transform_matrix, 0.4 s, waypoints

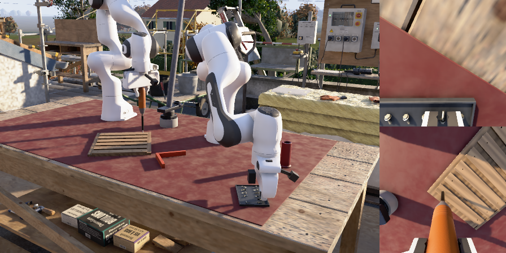R 233 10 979, 0 0 -100, 98 -18 0, 35. L 546 781 783, 0 0 -100, 85 53 1, 10. Camera 1625 1195 1341, -80 -52 -28, -55 84 1
right matrix: 0.178 0.984 0.001 0.233 0.984 -0.178 0.000 0.010 0.000 0.001 -1.000 0.979; gripper: 0.035
left matrix: -0.529 0.849 0.004 0.546 0.849 0.529 0.003 0.781 0.001 0.005 -1.000 0.783; gripper: 0.010

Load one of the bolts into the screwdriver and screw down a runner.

right matrix: 0.178 0.984 0.000 0.233 0.984 -0.178 -0.001 0.010 -0.001 0.000 -1.000 0.972; gripper: 0.025
left matrix: -0.530 0.848 0.004 0.546 0.848 0.530 0.003 0.781 0.001 0.005 -1.000 0.776; gripper: 0.011
